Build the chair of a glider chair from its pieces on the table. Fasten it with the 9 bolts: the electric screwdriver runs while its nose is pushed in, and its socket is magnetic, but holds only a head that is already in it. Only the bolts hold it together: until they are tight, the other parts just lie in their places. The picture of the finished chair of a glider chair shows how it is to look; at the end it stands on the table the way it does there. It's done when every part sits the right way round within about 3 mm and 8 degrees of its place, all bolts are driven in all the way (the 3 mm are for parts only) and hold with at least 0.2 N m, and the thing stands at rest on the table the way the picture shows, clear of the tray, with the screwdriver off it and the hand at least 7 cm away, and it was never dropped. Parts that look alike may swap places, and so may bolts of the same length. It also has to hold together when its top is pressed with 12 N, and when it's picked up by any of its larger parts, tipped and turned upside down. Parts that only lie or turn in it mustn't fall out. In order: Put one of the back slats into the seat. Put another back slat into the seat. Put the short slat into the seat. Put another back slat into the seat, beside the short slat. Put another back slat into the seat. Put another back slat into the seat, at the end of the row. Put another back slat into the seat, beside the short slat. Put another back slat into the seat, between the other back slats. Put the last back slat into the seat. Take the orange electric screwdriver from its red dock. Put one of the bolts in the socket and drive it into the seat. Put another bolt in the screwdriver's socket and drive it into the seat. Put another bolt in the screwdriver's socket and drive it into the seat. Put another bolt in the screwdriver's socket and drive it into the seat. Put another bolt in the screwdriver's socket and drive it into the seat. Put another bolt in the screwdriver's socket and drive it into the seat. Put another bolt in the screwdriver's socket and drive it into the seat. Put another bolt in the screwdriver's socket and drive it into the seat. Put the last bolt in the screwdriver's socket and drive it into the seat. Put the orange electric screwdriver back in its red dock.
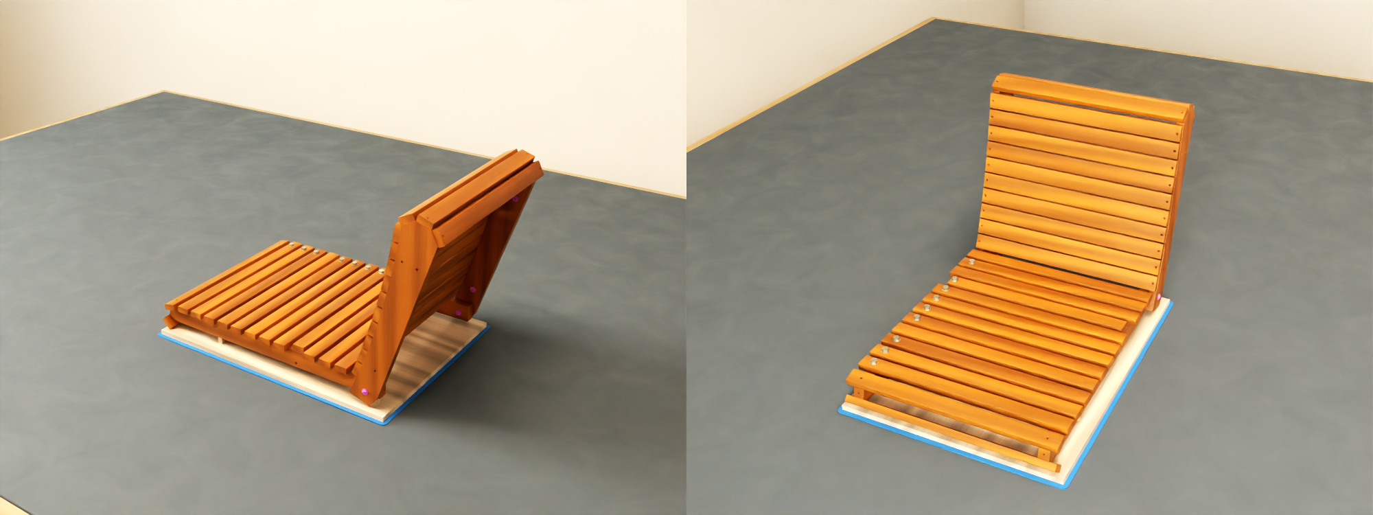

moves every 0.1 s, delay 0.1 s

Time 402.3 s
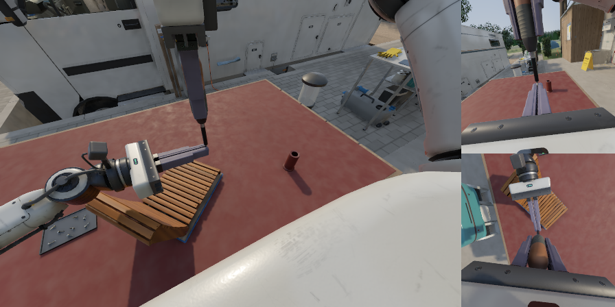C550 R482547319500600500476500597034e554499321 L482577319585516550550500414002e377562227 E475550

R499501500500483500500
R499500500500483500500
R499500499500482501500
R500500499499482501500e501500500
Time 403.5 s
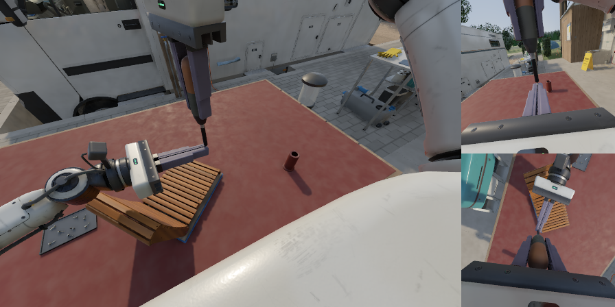C550 R482548319500600500434500575034e554499321 L482577319585516550550500414002e377562227 E475550

hold
hold
hold
hold
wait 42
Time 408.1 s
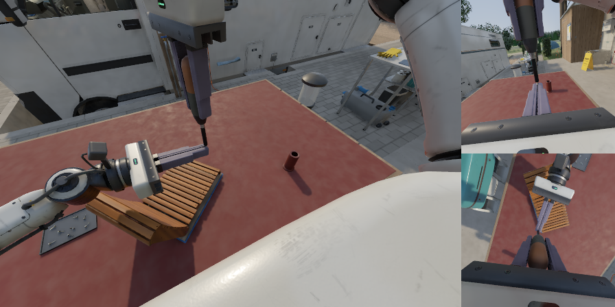C550 R482548319500600500434500575034e554499321 L482577319585516550550500414002e377562227 E475550

hold
hold
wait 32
L500500500500500500514
L500500500500500500509
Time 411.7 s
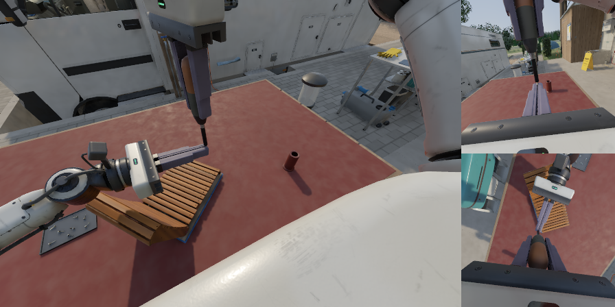C550 R482548319500600500434500576034e554499321 L482577319585516550550500414002e377562227 E475550

hold
hold
hold
R500498500 L498500499
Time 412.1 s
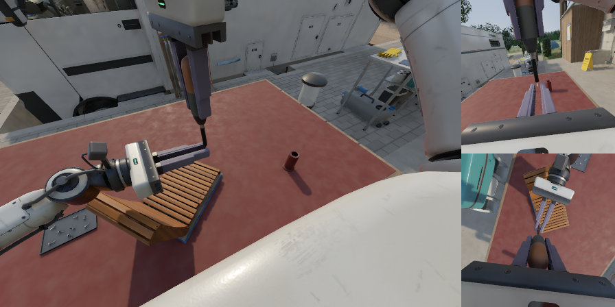C550 R481547319499600499434500575034e554499321 L482577319585516550550500414011e377562227 E475550

R500496500 L495499499499500500500
R500493500e499494496 L489498500495499499500
R500493501501501500500 L482497501489498499500
R501498502500502500500 L473497502481497498500
